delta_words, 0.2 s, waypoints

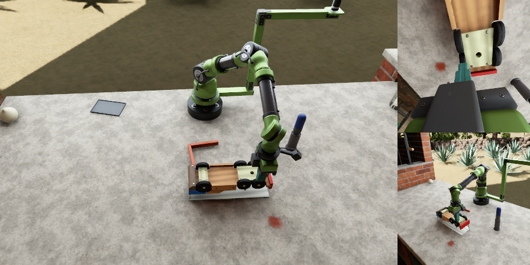R 219 807 576, 0 100 0, -6 0 100, 0. Camera 1685, 0 71 70, 100 -1 0

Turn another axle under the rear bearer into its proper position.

R left 10 down 2 tipaway 0
